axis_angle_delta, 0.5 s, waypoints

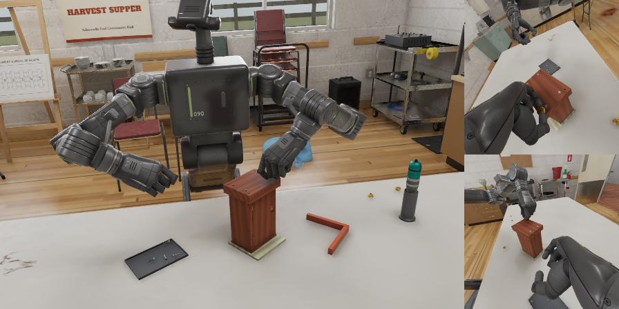R 490 -158 231, -56 32 -76, 50 86 0, 15, tips 17 26 106, 17 69 107, 6 43 74, -10 40 66, -22 39 59. L 466 141 195, -18 -2 -98, -33 94 4, 5, tips 18 -33 106, 18 -61 108, 6 -45 63, -11 -43 56, -22 -42 51. Base. Camera 1332 -71 654, -91 10 -40, 13 99 -5

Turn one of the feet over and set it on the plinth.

right position: 0.0 0.0 0.0; gripper: 1.6; thumb: 0.0 0.0 0.0; middle: 0.0 0.0 0.0; ring: 0.0 0.0 0.0; little: 0.0 0.0 -0.1
left position: 0.0 0.0 0.0; gripper: 0.7; thumb: 0.0 0.2 0.0; index: 0.0 -0.2 0.0; middle: 0.0 0.0 0.0; ring: 0.0 0.0 0.0; little: 0.0 0.0 0.0
base: 0.0 0.0 0.0
